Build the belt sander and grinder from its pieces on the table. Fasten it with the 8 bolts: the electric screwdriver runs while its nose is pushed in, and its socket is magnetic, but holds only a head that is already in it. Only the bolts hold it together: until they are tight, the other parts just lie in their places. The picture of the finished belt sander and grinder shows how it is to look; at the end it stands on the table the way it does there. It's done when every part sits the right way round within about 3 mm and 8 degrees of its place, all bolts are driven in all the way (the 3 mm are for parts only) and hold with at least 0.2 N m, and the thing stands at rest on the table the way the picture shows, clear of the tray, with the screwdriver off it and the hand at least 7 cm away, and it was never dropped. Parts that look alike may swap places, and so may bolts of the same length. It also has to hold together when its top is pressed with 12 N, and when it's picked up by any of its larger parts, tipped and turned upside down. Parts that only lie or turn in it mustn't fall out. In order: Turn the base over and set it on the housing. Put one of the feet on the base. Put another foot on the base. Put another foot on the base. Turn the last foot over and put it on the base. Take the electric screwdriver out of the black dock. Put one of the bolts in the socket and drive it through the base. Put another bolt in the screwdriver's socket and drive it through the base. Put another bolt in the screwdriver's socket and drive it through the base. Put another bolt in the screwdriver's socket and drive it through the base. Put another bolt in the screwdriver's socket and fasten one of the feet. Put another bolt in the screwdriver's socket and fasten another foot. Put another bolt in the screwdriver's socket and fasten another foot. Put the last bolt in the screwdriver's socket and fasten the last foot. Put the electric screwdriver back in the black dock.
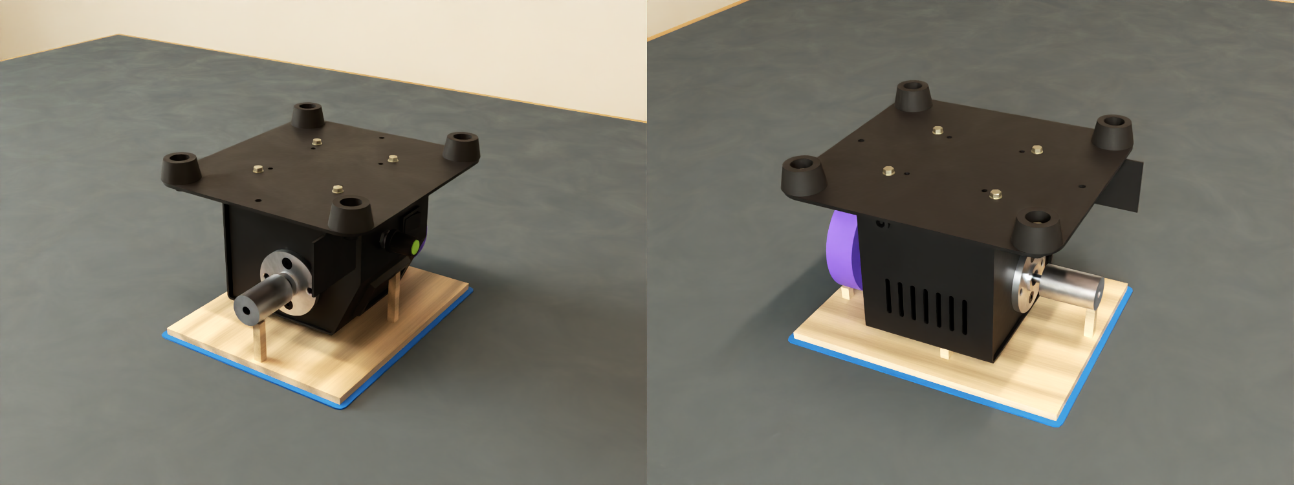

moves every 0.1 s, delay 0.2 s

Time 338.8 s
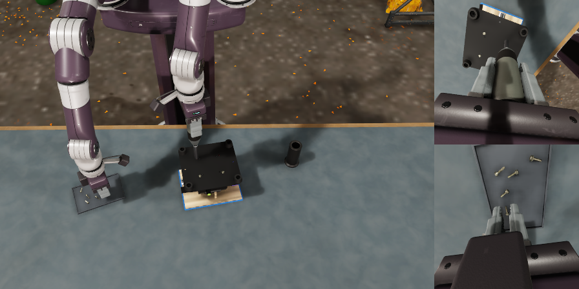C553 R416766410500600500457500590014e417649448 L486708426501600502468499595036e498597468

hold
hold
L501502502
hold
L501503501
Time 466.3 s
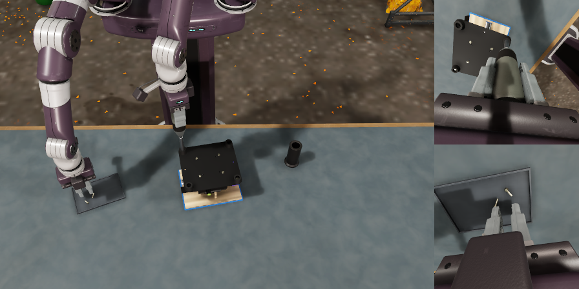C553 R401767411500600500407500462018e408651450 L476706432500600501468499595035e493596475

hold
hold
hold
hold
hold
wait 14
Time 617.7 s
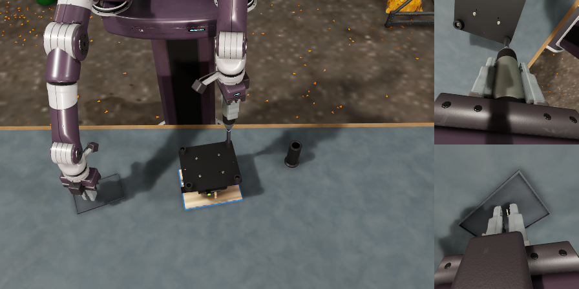C553 R405766407500600500401500515012e411656452 L510706439500600501468499595035e512591477

hold
hold
hold
hold
hold
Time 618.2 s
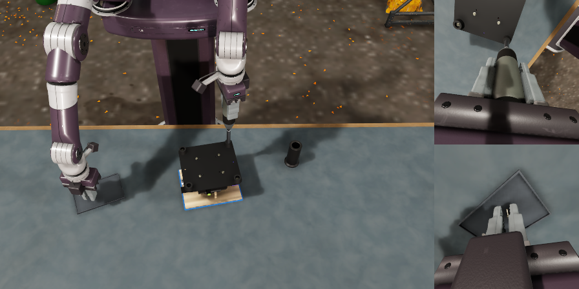C553 R405766407500600500401500515012e411656452 L510706439500600501468499595035e512591477

hold
hold
hold
hold
hold
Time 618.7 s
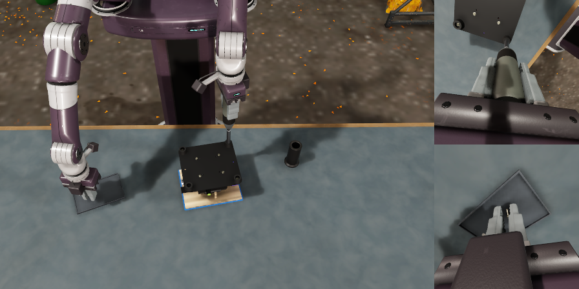C553 R405766407500600500401500515012e411656452 L510706439500600501468499595035e512591477

hold
hold
hold
hold
hold
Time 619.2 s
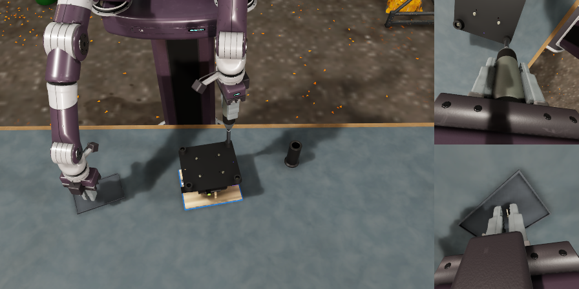C553 R405766407500600500401500515012e411656452 L510706439500600501468499595035e512591477

L500499501
L500501501
L500502501
L501503502
hold
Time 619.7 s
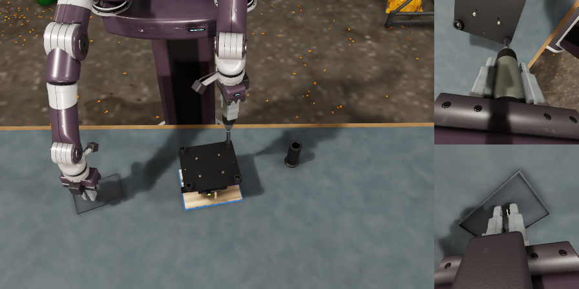C553 R405766407500600500401500515012e411656452 L510706439500600501468499595035e512591477

L501502501
hold
hold
L501502502
L501503502
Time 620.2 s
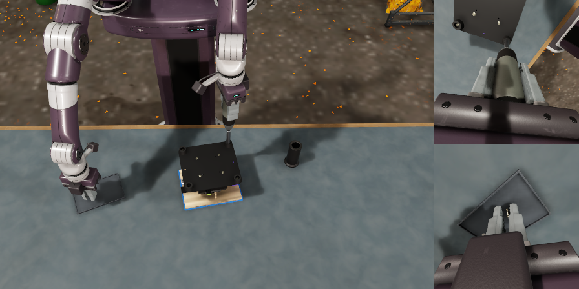C553 R405766407500600500401500515012e411656452 L510707439500600502468499595035e512591477

hold
hold
hold
hold
hold
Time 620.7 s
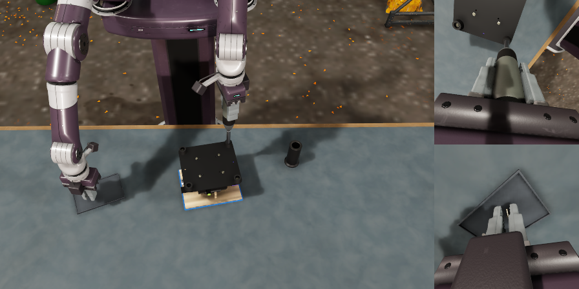C553 R405766407500600500401500515012e411656452 L510707439500600501468499595035e512592476

hold
hold
hold
hold
hold
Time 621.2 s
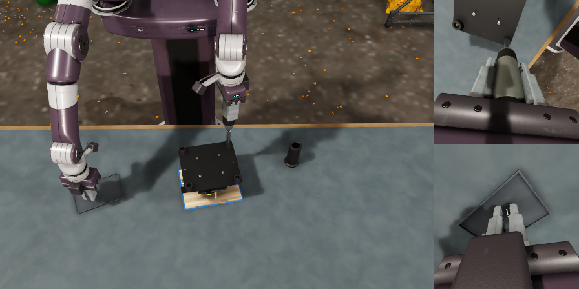C553 R405766407500600500401500515012e411656452 L510707439500600501468499595035e512592476

L500502501
L500503501
hold
L501502502
hold
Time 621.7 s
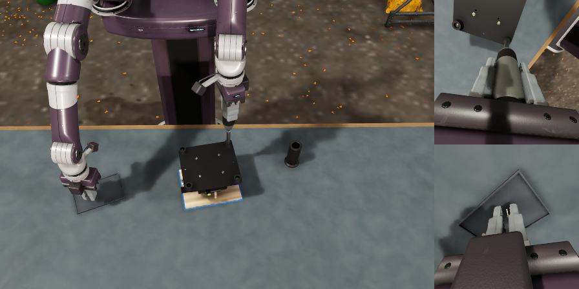C553 R405766407500600500401500515012e411656452 L510707439501600502468499595035e512592476

hold
hold
hold
L501503501
hold
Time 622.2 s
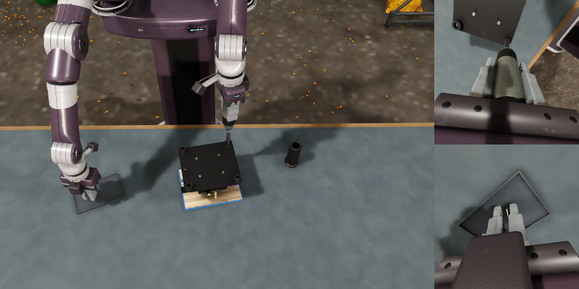C553 R405766407500600500401500515012e411656452 L510707439500600501468499595035e512592476

hold
hold
hold
hold
hold
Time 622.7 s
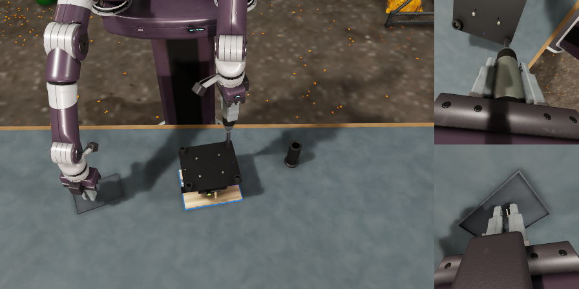C553 R405766407500600500401500515012e411656452 L510708439500600502467499595035e512592476

hold
hold
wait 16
L501499502
L501497502
L500497501
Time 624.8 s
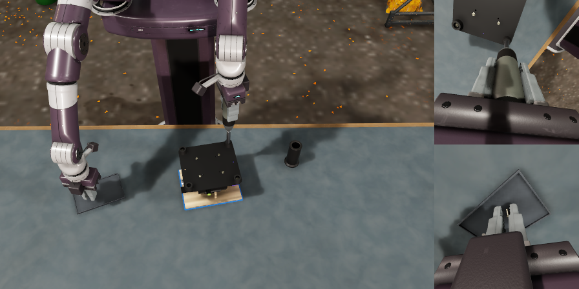C553 R405766407500600500401500515012e411656452 L510708439500600502468499595035e512592476

L500496501
L501495501
L501493501
L501492502
L501494502
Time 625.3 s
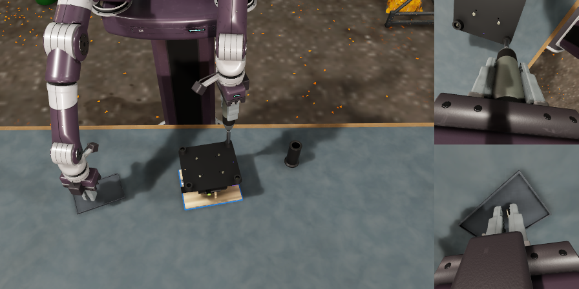C553 R405766407500600500401500515012e411656452 L510706438500600502468498595035e512591477

hold
hold
hold
hold
hold
